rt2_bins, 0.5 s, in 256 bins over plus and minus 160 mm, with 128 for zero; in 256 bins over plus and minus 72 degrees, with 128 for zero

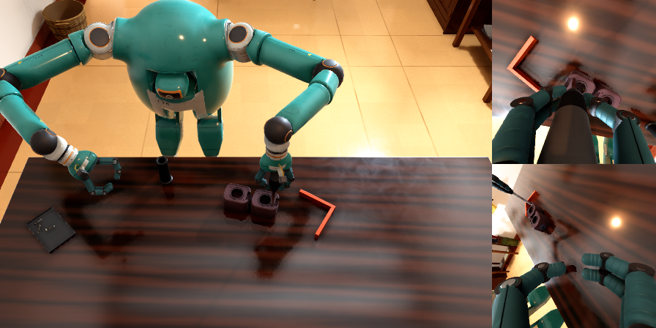R 497 -146 911, 7 70 -71, 59 -60 -54, 20, tips 0 -19 130, 12 18 131, -12 18 131. L 512 338 937, 0 2 -100, 18 -98 -2, 24, tips 0 20 145, 12 -19 146, -12 -22 147. Base. Camera 1255 255 1935, -64 0 -77, -1 100 1

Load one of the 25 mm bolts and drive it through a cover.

0 128 128 128 128 128 128 214 128 128 128 128 128 128 128 128 128 128 128 121 128 128 128 237 128 128 128 128 128 128 128 128 128 128 128 128
